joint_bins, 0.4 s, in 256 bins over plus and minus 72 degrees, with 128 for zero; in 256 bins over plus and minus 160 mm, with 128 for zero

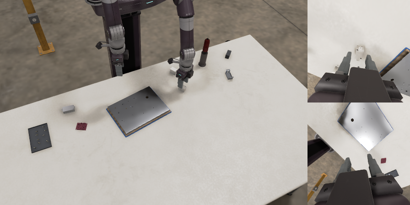R joints 4 35 20 102 0 22 -68, 440 -216 248, 0 0 -100, 90 -44 0, 52. L joints -9 74 19 64 0 23 37, 504 122 58, 0 0 -100, 46 -89 0, 45. Torso joints 855. Base. Camera 1346 -468 1193, -55 27 -79, 42 91 2

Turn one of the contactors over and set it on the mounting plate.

128 128 128 128 128 128 128 141 128 137 126 121 128 129 128 122 128 128 128 128
